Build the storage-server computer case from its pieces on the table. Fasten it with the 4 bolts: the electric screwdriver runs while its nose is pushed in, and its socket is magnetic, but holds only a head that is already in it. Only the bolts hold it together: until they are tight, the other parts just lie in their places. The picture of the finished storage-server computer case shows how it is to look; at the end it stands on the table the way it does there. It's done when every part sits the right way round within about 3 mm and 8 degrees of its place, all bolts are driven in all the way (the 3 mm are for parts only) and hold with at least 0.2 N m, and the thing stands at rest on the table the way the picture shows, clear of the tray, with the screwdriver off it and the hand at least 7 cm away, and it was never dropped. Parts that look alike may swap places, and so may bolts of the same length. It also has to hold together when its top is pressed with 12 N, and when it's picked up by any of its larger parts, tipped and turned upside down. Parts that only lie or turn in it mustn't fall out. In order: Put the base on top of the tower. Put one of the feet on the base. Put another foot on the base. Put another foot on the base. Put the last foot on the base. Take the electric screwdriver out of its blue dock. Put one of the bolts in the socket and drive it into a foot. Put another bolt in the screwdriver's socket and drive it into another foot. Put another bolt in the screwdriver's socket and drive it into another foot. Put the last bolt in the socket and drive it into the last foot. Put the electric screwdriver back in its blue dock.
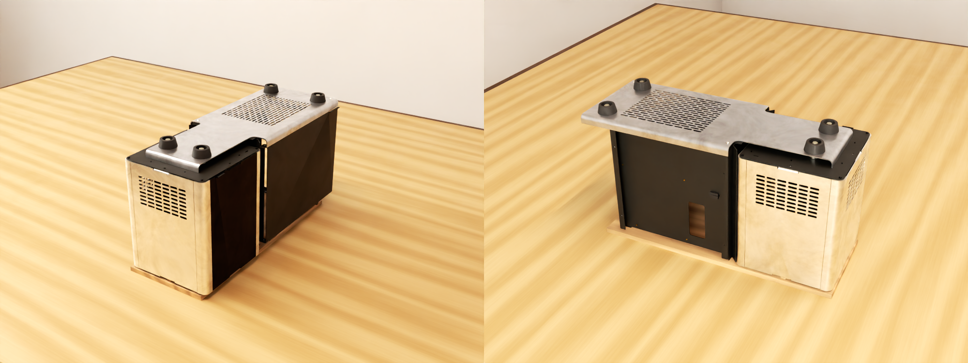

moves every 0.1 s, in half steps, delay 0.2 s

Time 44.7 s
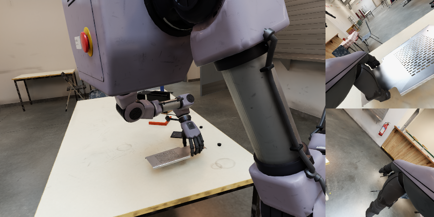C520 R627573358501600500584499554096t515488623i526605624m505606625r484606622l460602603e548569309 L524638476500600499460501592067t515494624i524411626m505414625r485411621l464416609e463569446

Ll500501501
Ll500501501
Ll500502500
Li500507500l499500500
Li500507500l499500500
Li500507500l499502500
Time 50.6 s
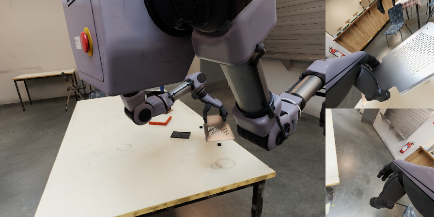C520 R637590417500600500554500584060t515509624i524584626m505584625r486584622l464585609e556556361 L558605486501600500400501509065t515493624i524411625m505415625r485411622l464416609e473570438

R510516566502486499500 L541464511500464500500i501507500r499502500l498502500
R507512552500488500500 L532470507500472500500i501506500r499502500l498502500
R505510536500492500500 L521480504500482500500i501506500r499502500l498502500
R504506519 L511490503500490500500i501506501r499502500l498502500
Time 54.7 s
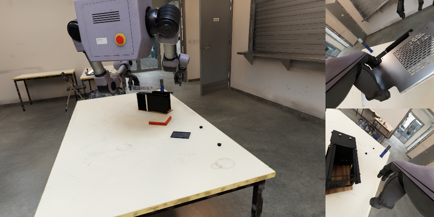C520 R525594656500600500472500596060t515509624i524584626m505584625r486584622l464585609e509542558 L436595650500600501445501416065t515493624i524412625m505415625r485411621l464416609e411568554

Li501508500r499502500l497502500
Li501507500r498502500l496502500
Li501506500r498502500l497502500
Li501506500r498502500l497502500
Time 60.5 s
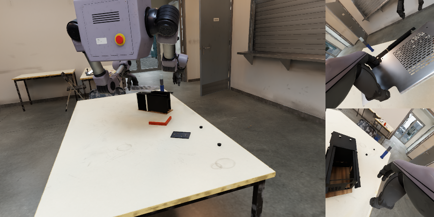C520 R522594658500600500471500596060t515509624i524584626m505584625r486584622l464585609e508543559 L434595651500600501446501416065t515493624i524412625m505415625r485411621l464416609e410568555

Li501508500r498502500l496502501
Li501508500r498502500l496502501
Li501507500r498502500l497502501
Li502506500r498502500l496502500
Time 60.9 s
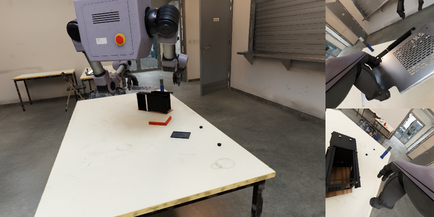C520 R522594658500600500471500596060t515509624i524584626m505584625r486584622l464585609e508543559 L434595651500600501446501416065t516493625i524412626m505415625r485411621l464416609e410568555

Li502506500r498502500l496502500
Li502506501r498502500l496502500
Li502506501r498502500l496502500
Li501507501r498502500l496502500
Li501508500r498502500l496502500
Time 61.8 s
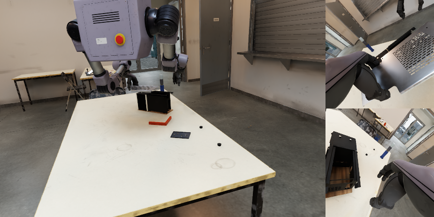C520 R522594658500600500471500596060t515509624i524584626m505584625r486584622l464585609e508543559 L434595651500600501446501416065t516493625i524412625m505415625r485411621l464416609e410568555

Li502506500r498502500l496502500
Li502506501r498502500l496501500
Li502506501r498502500l496501500
Li501507501r498502501l496502500
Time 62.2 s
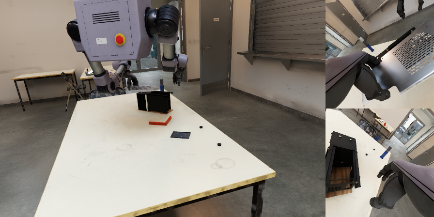C520 R522594658500600500471500596060t515509624i524584626m505584625r486584622l464585609e508543559 L434595651500600501446501416065t516493625i524412625m505415625r485411621l464416609e410568555

L507500505t500489499i501508500r498502501l496503500
L517500513499500503500i501507500r498502500l496503500
L535498528499500505500i501507500r498501500l496502500
L553498541499500505500i502506500r498501500l497502500
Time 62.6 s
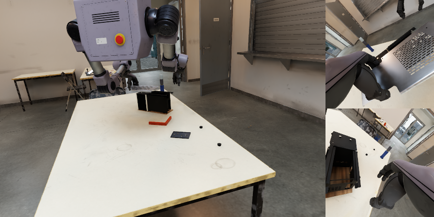C520 R522594658500600500471500596060t515509624i524584626m505584625r486584622l464585609e508543559 L435595652500600501446501416065t516493624i524412626m505415625r485411622l464416609e411568555

L561500546497500506500i502506500r498502500l497502501
L561504546498500508500i502506501r498502500l497502501
L560508544498500508500i502506501r498502500l497502501
L561510546500500507500i501507501r498502500l496502500
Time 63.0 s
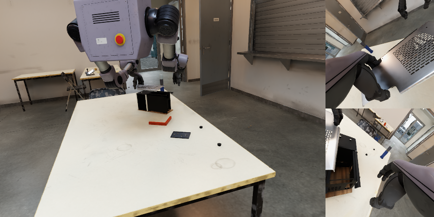C520 R522594658500600500471500596060t515509624i524584626m505584625r486584622l464585609e508543559 L445596660495600499446496416064t515493624i524412625m505415625r485411622l464416609e420562562

L558518545500500507500i501508500r498502500l496502500
L556526542499500505500i501507500r498502500l496502500
L542532529499500505500i501507500r498502500l497503500
L522530515i502506500r498502500l496502500
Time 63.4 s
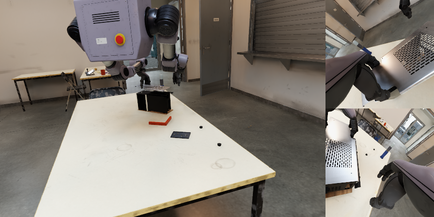C520 R522594658500600500471500596060t515509624i524584626m505584625r486584622l464585609e508543559 L458599669489599497446492416064t515493624i524412626m505415625r485411622l464416609e430553572

L507522505501500502500i502506500r498502500l497502500
Li502506500r498502500l497502500
L501500502i502506501r498502500l497502501
Li502506501r498502500l497502501
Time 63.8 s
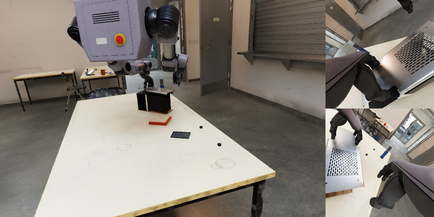C520 R522594658500600500471500596060t515509624i524584626m505584625r486584622l464585609e508543559 L462604672486599497446490416064t515493624i524412625m505415625r485411622l464416609e433546578

Li501507501r498502500l497502501
Li501507500r498502500l496502500
Li501507500r498502500l496502500
Li501507500r498502500l496502500
Li501507500r498502500l496502500
Li501506500r498502500l496502500
Li502506501r498502500l497502500
Li502506501r498502500l497502500
Li501507501r498502500l496502501
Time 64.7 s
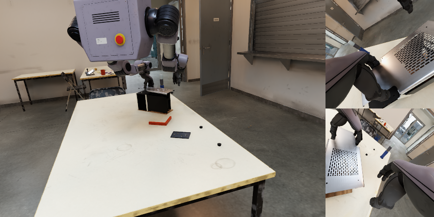C520 R522594658500600500471500596060t515509624i524584626m505584625r486584622l464585609e508542559 L462604672487599497446490416064t515493624i524412625m505415625r485411622l464416609e433546577

Li501507500r498502500l497502501
Li501507500r498502500l497502501
Li501507500r498502500l496502500
Li501507500r498502500l496502500
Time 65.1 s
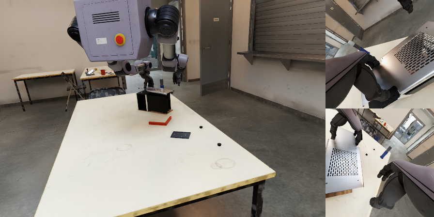C520 R522594658500600500471500596060t515509624i524584626m505584625r486584622l464585609e508543559 L462604672487599497446490416065t515493624i524411626m505415625r485411622l464416609e433546577

Li501507500r498502500l496502500
Li502506500r498502500l496502500
Li502506501r498502500l496502500
Li502506501r498502500l496502500
Li501507501r498502500l497502500
Li501507500r498502500l496502500
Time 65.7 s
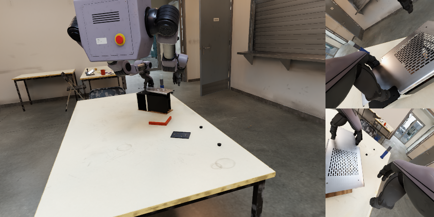C520 R522594658500600500471500596060t515509624i524584626m505584625r486584622l464585609e508543559 L462604672487599497446490416065t515493624i524411625m505415625r485411622l464416609e433546577

Li501507500r498502500l496502501
Li501507500r498502500l496502501
Li501507500r498502500l497502501
Li501506500r498502500l496502500
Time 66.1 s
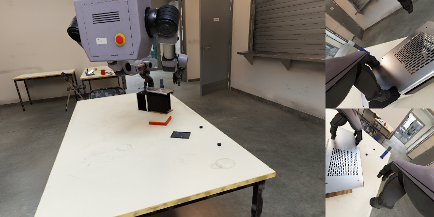C520 R522594658500600500471500596060t515509624i524584626m505584625r486584622l464585609e508543559 L462604672487599497446490416064t515493624i524412625m505415625r485411622l464416609e433546577

Li502506501r498502500l496502500
Li502506501r498502500l496502500
Li501507501r498502500l496502500
Li501507500r498502500l496502500
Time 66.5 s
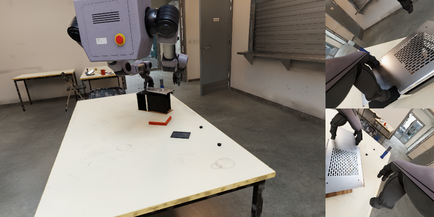C520 R522594658500600500471500596060t515509624i524584626m505584625r486584622l464585609e508543559 L462604672487599497446490416065t515493624i524411625m505415625r485411622l464416609e433546577

Li501507500r498502500l496502500
Li501507500r498502500l496502500
Li502507500r498502500l496502501
Li502506500r498502500l496502501
Li502506500r498502500l497502501
Li502506501r498502500l496502500
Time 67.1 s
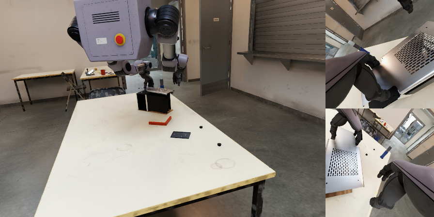C520 R522594658500600500471500596060t515509624i524584626m505584625r486584622l464585609e508543559 L462604672487599497446490416064t515493624i524412625m505415625r485411622l464416609e433546577

Li501506501r498502500l496501500
Li501507501r498502500l496502500
Li501507500r498502500l496502500
Li501507500r498502500l496502500
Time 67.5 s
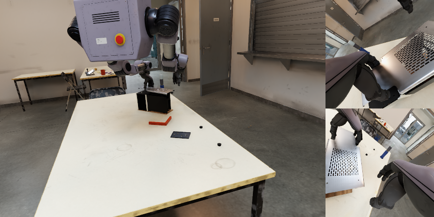C520 R522594658500600500471500596060t515509624i524584626m505584625r486584622l464585609e508543559 L462604672487599497446490416065t515493624i524411626m505415625r485411622l464416609e433546577

Li501507500r498502500l496502500
Li501506500r498502500l496502500
Li502506500r498502500l496502500
Li501506501r498502500l496502500
Li501506501r498502500l496502501
Li501507501r498502500l496502501
Li501508500r498502500l496502501
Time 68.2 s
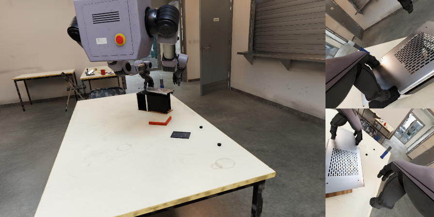C520 R522594658500600500471500596060t515509624i524584626m505584625r486584622l464585609e508543559 L462604672487599497446490416065t515493624i524411625m505415625r485411621l464416609e433546577

Li501507500r498502500l496502500
Li501507500r498502500l496502500
Li501506500r498502500l496502500
Li502506500r498502500l496502500
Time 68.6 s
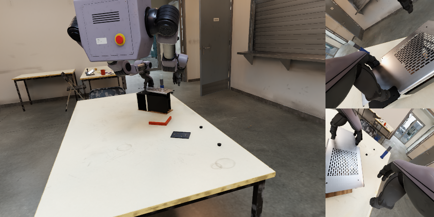C520 R522594658500600500471500596060t515509624i524584626m505584625r486584622l464585609e508543559 L462604672487599497446490416064t515493624i524412625m505415625r485411621l464416609e433546577

L498502501i502506500r498502500l496502500
L496506500502500503500i501506501r498502500l496502500
L496508500504500502500i501506501r498502500l496502500
Li501507501r498502500l496502501
L498504501i501507500r498502500l496502501
L498502501i501507500r498502500l496502501
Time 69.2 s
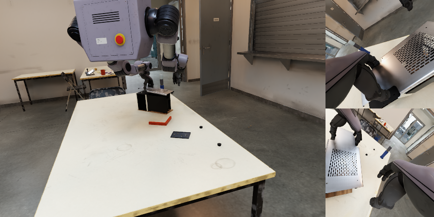C520 R522594658500600500471500596060t515509624i524584626m505584625r486584622l464585609e508542559 L462605672485599498447491416065t515493624i524411626m505415625r485411621l464416609e433547577

L498502501501500502500i501507500r498502500l496502500
L498504501i501507500r498502500l496502500
L501504502i501506500r498502500l496502500
L502502503i502506501r498502500l496502500
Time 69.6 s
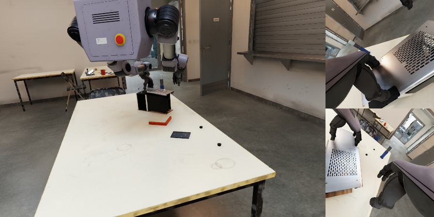C520 R522594658500600500471500596060t515509624i524584626m505584625r486584622l464585609e508542559 L461606673485599499447491416064t515493624i524412625m505415625r485411621l464416609e433547577

L502502503i502506501r498502500l496503500
L504502502i502506501r498502500l496503500
L503502501i502507500r498502500l496502500
L502502499i502506500r498502500l496502501
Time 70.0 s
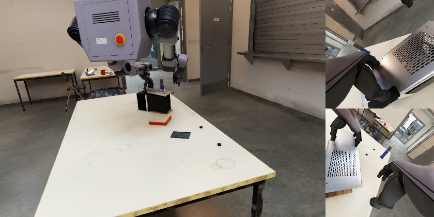C520 R522594658500600500471500596060t515509624i524584626m505584625r486584622l464585609e508543559 L461607673485599499446491416064t515493624i524411626m505415625r485411621l464416609e433546577

Li502506500r498502500l496502501
L500502496t501489500i502506500r498502500l496503501
L498500497i502506500r498502500l496503500
L498500497i502506500r498502500l496502500
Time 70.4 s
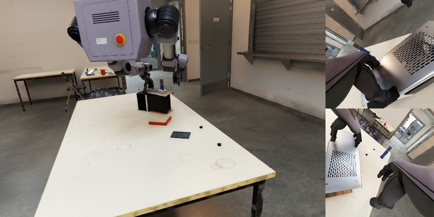C520 R522594658500600500471500596060t515509624i524584626m505584625r486584622l464585609e508543559 L462607673485599499446491416064t515493624i524412625m505415625r485411621l464416609e433546577

L497500499i502506501r498502500l496502500
L498500501501500502500i502506501r498502500l496502500
L499500503i501506501r498502500l496502500
L502500503i501507500r498502500l496502500
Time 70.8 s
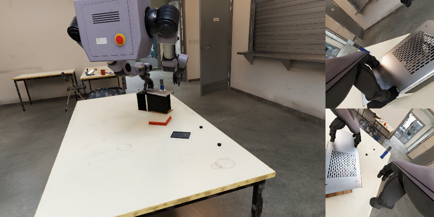C520 R522594658500600500471500596060t515509624i524584626m505584625r486584622l464585609e508542559 L461607672485599499447491416064t515493624i524412625m505415625r485411621l464416609e433547577

L500500504i501507500r498502500l496502500
Li502506500r498502500l496502501
L501500502i502505500r498502500l496502501
Li502506501r498502500l496502501
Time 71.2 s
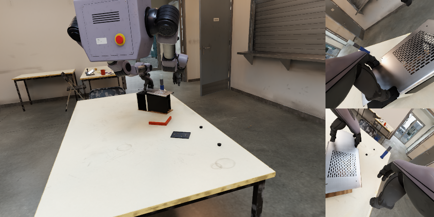C520 R522594658500600500471500596060t515509624i524584626m505584625r486584622l464585609e508543559 L461608673484599500446491416064t515493624i524412625m505415625r485411621l464416609e433547577

L500498500i502506501r498502500l496502500
Li502506501r498502500l496502500
L499500498i502506500r498502500l496502500
Li502507500r498502500l496502500
Li502506500r498502500l496502500
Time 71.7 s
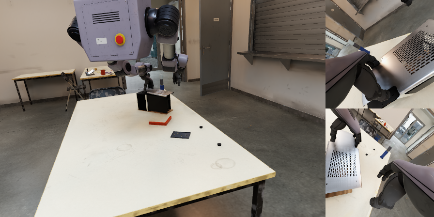C520 R522594658500600500471500596060t515509624i524584626m505584625r486584622l464585609e508543559 L461608673484599500446491416065t515493624i524412626m505415625r485411621l464416609e433547577

Li502506500r498502500l496502500
Li502506500r498502500l496502500
Li502506501r498502500l496502500
Li502506501r498502500l496502501
Li502506501r498502500l496502501
Li502507500r498502500l496502501
Li502507500r498502500l496502500
Li502506500r498502500l496502500
Li502506500r498502500l496502500
Li502506500r498502500l496502500
Li502506501r498502500l496503500
Li502506501r498502500l496502500
Li502506501r498502500l496502500
Li502506500r498502500l496502501
Li502507500r498502500l496502501
Li502506500r498502500l496502500
Li502506500r498502500l496502500
Li502506501r498502500l496502500
Li502506501r498502500l496502500
Li502506501r498502500l496502500
Li502507500r498502500l496502500
Li502507500r498502500l496502501
Li502506500r498502500l496502501
Li502506500r498502500l496502501
Li502506500r498502500l496502500
Li502506501r498502500l496502500
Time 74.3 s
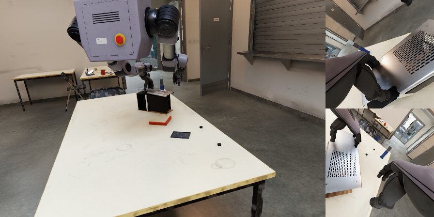C520 R522594658500600500471500596060t515509624i524584626m505584625r486584622l464585609e508543559 L461608673484599500447491416064t515493624i524411626m505415625r485411621l464416609e433547577

Li502506501r498502500l496502500
Li502506501r498502500l496503500
Li502507500r498502500l496502500
Li502507500r498502500l496502500
Li502506500r498502500l496502500
Li502506500r498502500l496502501
Li502506500r498502500l496502501
Li502506501r498502500l496502501
Li502506501r498502500l496502500
Li502506501r498502500l496502500
Li502507500r498502500l496502500
Li502507500r498502500l496502500
Li502506500r498502500l496502500
Li502506500r498502500l496502500
Li502506501r498502500l496502500
Li502506501r498502500l496502500
Li502506501r498502500l496502501
Li502507500r498502500l496502501
Li502507500r498502500l496502500
Li502507500r498502500l496502500
Li502506500r498502500l496502500
Li502506500r498502500l496502500
Li502506501r498502500l496502500
L498502501i502506501r498502500l496502500
L498504501497500499500i502506501r498502500l497502501
L498504501498500497500t500495500i501503500r499501500l498501500
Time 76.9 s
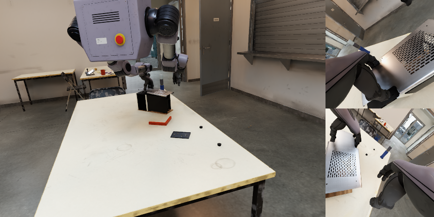C520 R522594658500600500471500596060t515509624i524584626m505584625r486584622l464585609e508543559 L461608673484599500447491416064t515493624i524412625m505415625r485411621l464416609e433547577

Lt500501500i500501500r500499500
L500502500502500499500i500500499m500499500l500499500
L501502502503500498500
Li500499500m500498500r500499500l500498500
